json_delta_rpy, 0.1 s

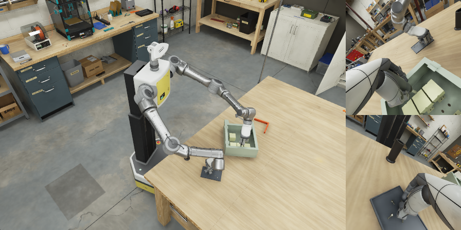R 615 -268 6, 0 0 -100, -63 78 0, 0, tips 18 38 122, 19 62 123, 7 47 80, -11 43 71. L 781 1 136, 3 7 -100, -17 98 7, 22, tips 15 -31 133, 26 -69 134, 7 -69 134, -11 -46 61. Base. Camera 844 -1337 1554, -32 66 -68, 91 42 -1

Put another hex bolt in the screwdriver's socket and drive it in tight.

{"right": {"grip": 0.01, "thumb": {"thumb_x": -0.2, "thumb_y": -1.0, "thumb_z": 0.4}}, "left": {"position": {"x": 1.1, "y": 1.0, "z": -0.3}, "grip": 0.07}}
